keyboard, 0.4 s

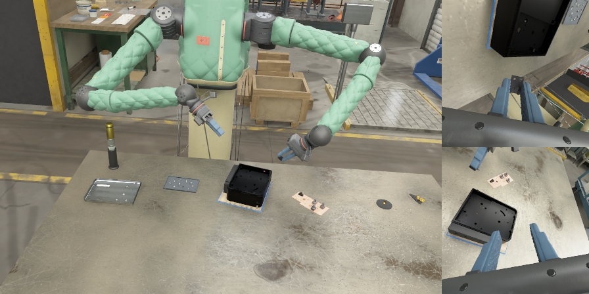R 38 753 1380, 71 61 -35, 10 -57 -81, 45. L 323 894 1444, -62 72 32, -71 -68 17, 17. Base. Camera 1041, 3 51 86, 100 -5 0

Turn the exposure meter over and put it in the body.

R> d33 f27 w12 i11 e11 l27 x3 L> a73 r41 s37 i6 e3 j21 x17
